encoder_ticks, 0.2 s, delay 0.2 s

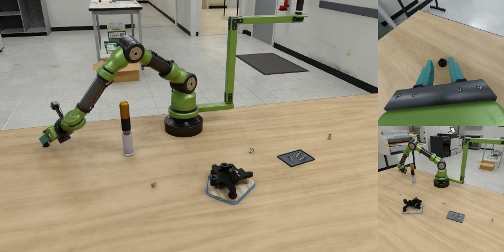R joints 54 50 -19 95 -85 45 -60, 40 -551 806, -59 -59 -56, -71 71 0, 38. Camera 1237 -277 1404, -87 21 -45, 24 97 0
2667,2617,1831,3135,1082,2562,1363,38

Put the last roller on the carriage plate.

2659,2631,1810,3128,1097,2541,1369,38
